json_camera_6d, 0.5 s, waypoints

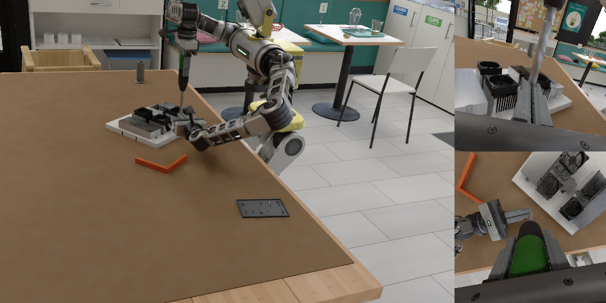R -157 -290 1761, -12 89 44, -38 -45 81, 37. L -172 -131 1831, -38 -44 81, 92 -8 39, 2. Base. Camera 818, 11 -89 -44
{"right": {"position": [-0.157, -0.290, 1.761], "rotation": [-0.917, 0.072, -0.393, -0.382, -0.446, 0.810], "gripper": 0.037}, "left": {"position": [-0.172, -0.131, 1.831], "rotation": [0.107, -0.892, -0.439, 0.917, -0.082, 0.390], "gripper": 0.002}, "base": [0.000, 0.000, 0.000]}

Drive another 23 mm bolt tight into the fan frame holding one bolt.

{"right": {"position": [-0.156, -0.290, 1.762], "rotation": [-0.917, 0.076, -0.392, -0.383, -0.444, 0.810], "gripper": 0.000}, "left": {"position": [-0.172, -0.131, 1.831], "rotation": [0.106, -0.892, -0.439, 0.917, -0.082, 0.390], "gripper": 0.013}, "base": [0.000, 0.000, 0.000]}
